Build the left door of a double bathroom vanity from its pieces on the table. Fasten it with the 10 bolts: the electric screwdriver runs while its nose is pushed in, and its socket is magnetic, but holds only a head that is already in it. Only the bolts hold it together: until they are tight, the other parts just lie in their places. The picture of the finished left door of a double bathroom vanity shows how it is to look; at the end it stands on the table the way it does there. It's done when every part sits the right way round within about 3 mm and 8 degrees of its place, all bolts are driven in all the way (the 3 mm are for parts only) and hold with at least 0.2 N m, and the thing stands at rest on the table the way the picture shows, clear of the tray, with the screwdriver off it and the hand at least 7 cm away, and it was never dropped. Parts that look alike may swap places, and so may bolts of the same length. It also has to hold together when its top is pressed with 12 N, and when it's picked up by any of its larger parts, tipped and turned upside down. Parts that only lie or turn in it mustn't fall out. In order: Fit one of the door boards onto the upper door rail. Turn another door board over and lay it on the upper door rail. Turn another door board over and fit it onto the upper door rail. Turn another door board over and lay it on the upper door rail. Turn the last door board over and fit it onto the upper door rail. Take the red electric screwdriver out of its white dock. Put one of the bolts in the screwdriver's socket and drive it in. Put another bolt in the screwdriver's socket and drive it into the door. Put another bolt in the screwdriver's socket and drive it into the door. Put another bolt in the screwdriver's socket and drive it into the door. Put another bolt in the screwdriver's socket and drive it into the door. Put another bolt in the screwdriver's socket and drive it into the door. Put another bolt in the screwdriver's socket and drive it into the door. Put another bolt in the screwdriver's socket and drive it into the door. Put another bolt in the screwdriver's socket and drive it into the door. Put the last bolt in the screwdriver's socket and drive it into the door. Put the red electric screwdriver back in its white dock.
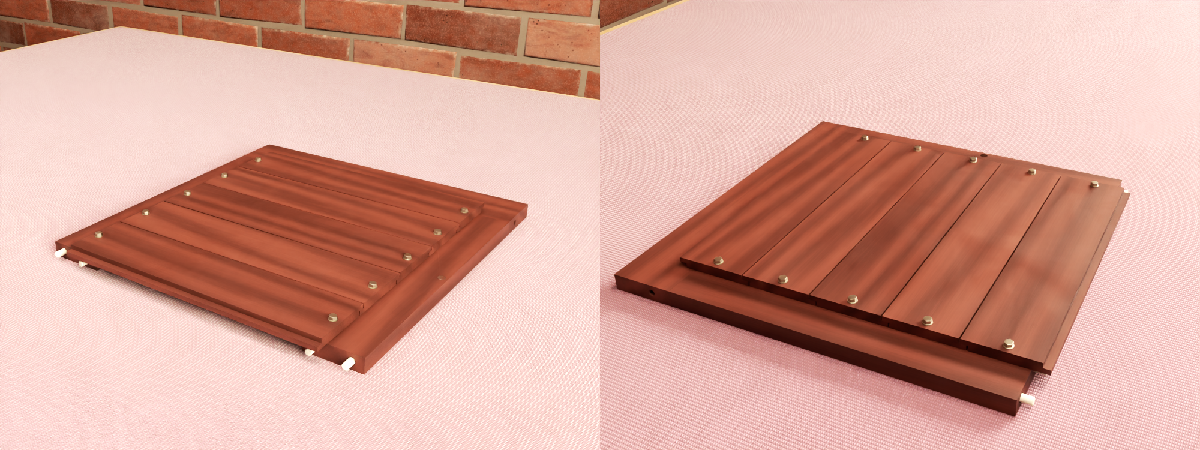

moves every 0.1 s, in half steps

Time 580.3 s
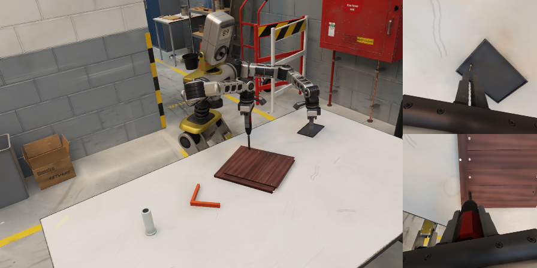C529 R539702628500600500465500406032e479632590 L629733659502600499524500597006e608674729

hold
R501512499
hold
hold
hold
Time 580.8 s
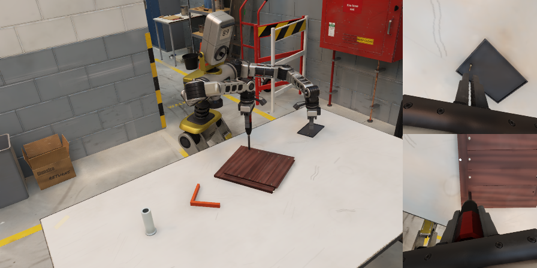C529 R539702628500600500465500406032e480632590 L629733659502600499524500597006e608674729

hold
hold
R499512499
hold
hold
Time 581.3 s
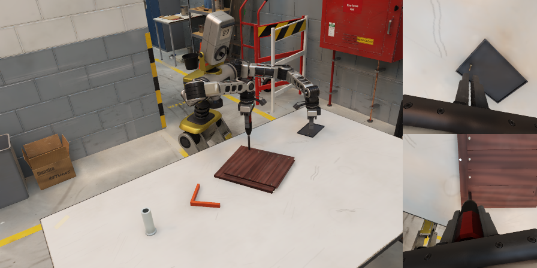C529 R539702628500600500465500406032e480633590 L629733659502600499524500597006e608674729

hold
hold
hold
hold
hold
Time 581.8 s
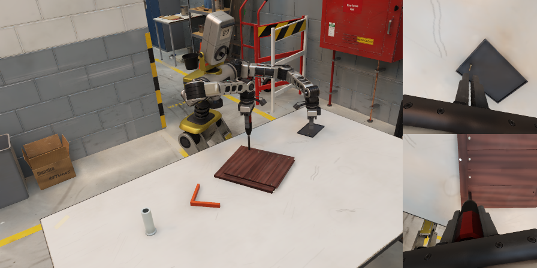C529 R539702628500600500465500406032e480633589 L629733659502600499524500597006e608674729

hold
hold
hold
hold
hold
